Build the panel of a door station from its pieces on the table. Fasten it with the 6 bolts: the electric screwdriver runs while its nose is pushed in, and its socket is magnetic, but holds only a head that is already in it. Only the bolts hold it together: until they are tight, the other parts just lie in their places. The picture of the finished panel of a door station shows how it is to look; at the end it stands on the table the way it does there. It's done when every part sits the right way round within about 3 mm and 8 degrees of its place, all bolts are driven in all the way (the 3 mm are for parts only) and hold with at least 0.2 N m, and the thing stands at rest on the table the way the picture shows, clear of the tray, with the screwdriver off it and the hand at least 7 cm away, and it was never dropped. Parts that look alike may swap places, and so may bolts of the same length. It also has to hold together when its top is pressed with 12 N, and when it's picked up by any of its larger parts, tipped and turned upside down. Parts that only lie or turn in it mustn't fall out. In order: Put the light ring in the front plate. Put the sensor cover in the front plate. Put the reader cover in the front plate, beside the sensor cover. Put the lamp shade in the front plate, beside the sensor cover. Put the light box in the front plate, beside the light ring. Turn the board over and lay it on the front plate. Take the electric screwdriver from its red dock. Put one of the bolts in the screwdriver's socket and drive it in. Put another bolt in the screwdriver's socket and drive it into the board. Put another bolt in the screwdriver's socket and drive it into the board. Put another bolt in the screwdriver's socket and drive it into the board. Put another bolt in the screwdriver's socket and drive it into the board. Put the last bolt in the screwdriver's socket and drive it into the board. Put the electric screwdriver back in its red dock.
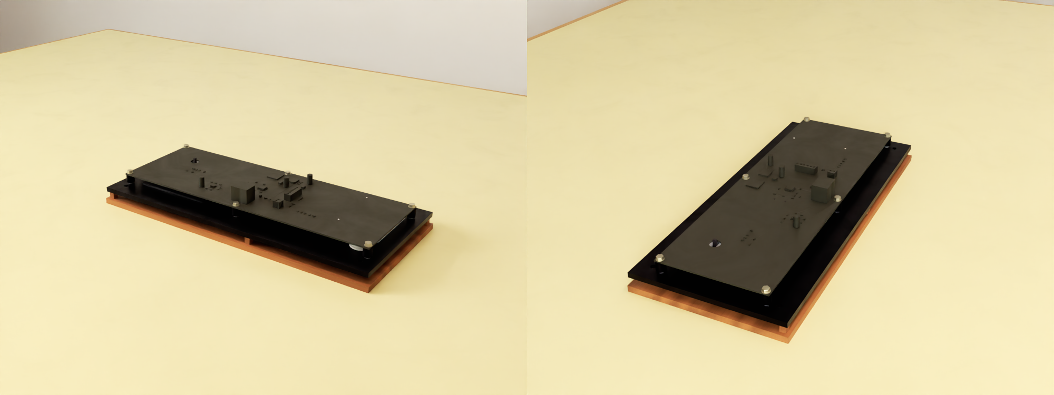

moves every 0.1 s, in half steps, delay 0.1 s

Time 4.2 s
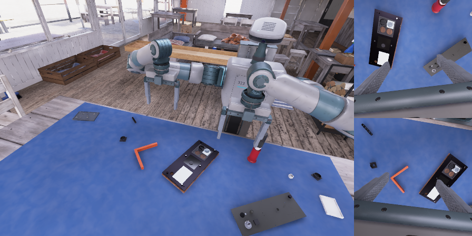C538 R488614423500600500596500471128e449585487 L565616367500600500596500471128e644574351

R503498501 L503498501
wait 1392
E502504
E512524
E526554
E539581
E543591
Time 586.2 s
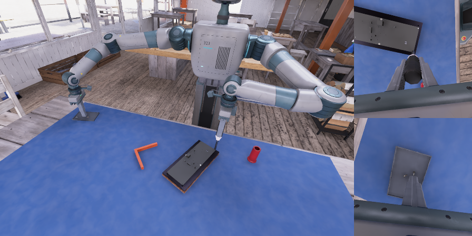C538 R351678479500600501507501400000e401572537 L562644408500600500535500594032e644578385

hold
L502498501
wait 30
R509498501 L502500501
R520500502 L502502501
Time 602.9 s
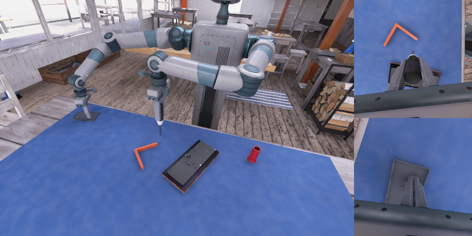C538 R359680479501600501508501400002e402570540 L485623411500600500535500594032e569563395

R504476501
R504484501
hold
hold
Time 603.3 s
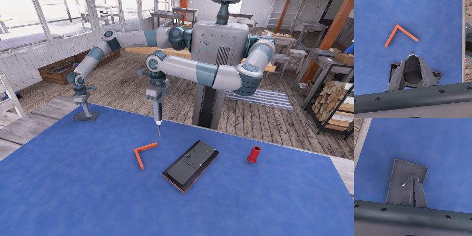C538 R359677479501600500508500400002e402569541 L485623411500600500535500594032e568563395

R501498502500500500509
hold
hold
hold
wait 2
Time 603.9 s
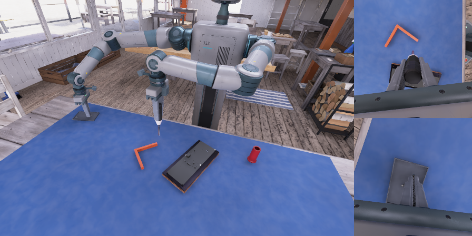C538 R359678479501600500508500400002e402569541 L485623411500600500535500594032e568563395

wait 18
R506488500
R513470496499502498500
R531456486495504491500
R563458468489508478500
R594468450484512467500
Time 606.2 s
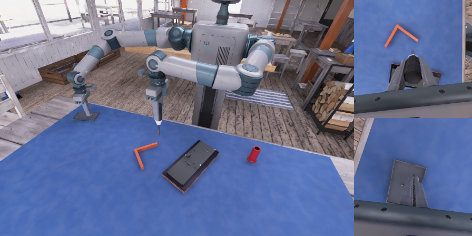C538 R362673478503600499507499400002e402566543 L485623411500600500535500594032e568563395

R613480438483514459500
R620486436483516457500
R624488433482516455500
R626488434482516455500
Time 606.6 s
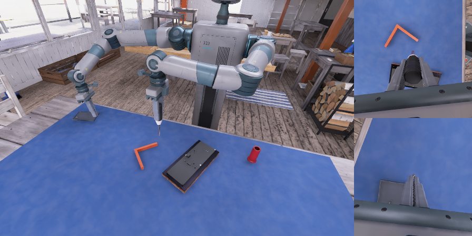C538 R380670468525596488496489401002e402567542 L485623411500600500535500594032e568563395

R626486434483516453500
R624486435485514452500
R622486435485514452500e498530471
R622484433485514452500
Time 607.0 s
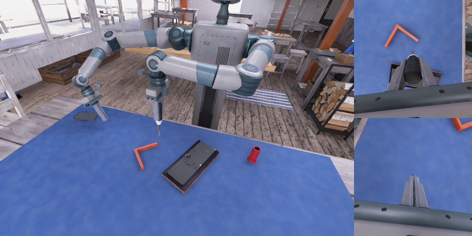C538 R401668456548584476483482403002e402571540 L485623411500600500535500594032e568563395

R620482434488514454500
R622480435488512454500
R623482437489510451500
R621482438489510451500
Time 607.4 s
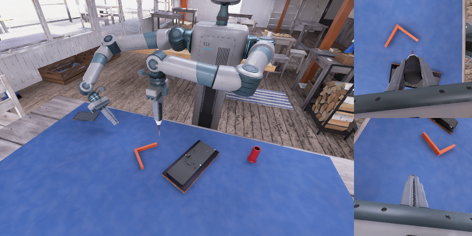C538 R422666445567566466471482406002e402577535 L485623411500600500535500594032e568564395

R619480438489510451500
R619478438491510450500
R617478439491508450500
R617478439491506450500
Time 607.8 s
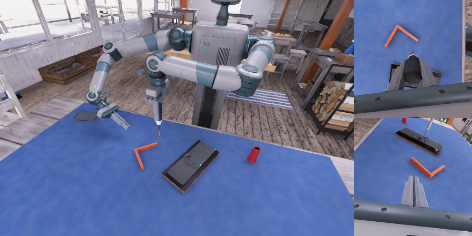C538 R442663434581542459461487409002e404588529 L485623411500600500535500594032e568564395

R615478440492506452500e526580448
R612480443494504454500
R605482447493504458500
R596484452495502464500
